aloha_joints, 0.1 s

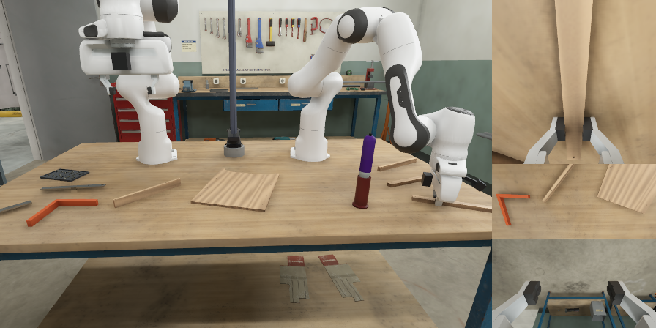R joints 7 4 5 109 0 68 12, 625 -240 1126, 0 0 -100, 0 100 0, 80. L joints -20 36 -9 121 14 24 25, 547 643 774, 0 0 -100, 91 -42 0, 18. Camera 1343 5 1186, -94 4 -33, 4 100 0
[-0.348, 0.633, -0.159, 2.113, 0.240, 0.411, 0.438, 0.22, 0.129, 0.067, 0.083, 1.897, -0.006, 1.178, 0.216, 1.00]

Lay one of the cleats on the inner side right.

[-0.345, 0.621, -0.164, 2.118, 0.236, 0.417, 0.440, 0.00, 0.132, 0.058, 0.084, 1.934, -0.005, 1.150, 0.246, 0.53]
